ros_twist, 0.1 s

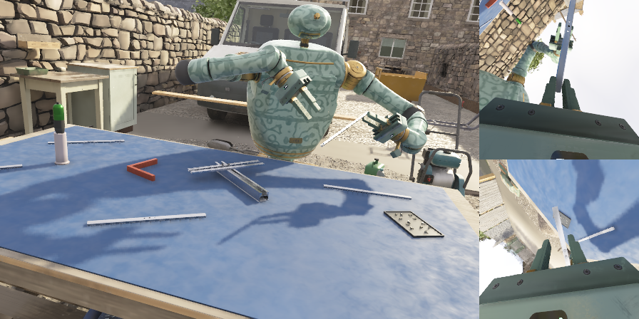R 545 -126 282, 52 54 -66, -64 -27 -72, 34. L 469 118 261, -3 -93 37, 64 27 72, 14. Base. Camera 1529 -578 457, -92 23 -31, 21 97 9

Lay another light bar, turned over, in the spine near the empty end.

right_twist: {linear: {x: 0.000, y: 0.000, z: 0.000}, angular: {x: 0.00, y: 0.00, z: 0.00}}
right_gripper: {position: 0.034}
left_twist: {linear: {x: 0.000, y: 0.000, z: 0.000}, angular: {x: 0.00, y: 0.00, z: 0.00}}
left_gripper: {position: 0.000}
cmd_vel: {linear: {x: -0.052, y: -0.101}, angular: {z: 0.51}}
